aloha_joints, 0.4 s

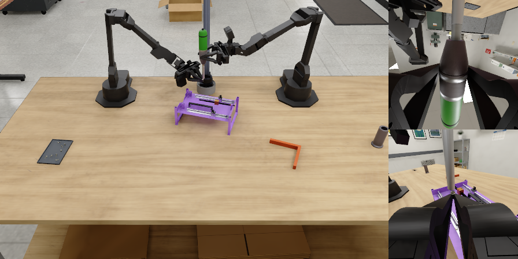R joints 94 5 130 -115 52 -41, 174 -28 166, 67 72 -21, 73 -68 0, 2. L joints 76 -4 120 1 -28 0, 183 -27 299, 24 -97 2, 97 24 0, 36. Camera 1519 -42 956, -78 -1 -63, -1 100 -1
[1.330, -0.063, 2.101, 0.012, -0.483, -0.009, 0.55, 1.645, 0.090, 2.273, -1.999, 0.908, -0.710, 0.03]

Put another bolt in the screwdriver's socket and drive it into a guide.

[1.330, -0.059, 2.101, -0.001, -0.497, 0.003, 0.40, 1.645, 0.090, 2.272, -1.999, 0.907, -0.710, 0.00]
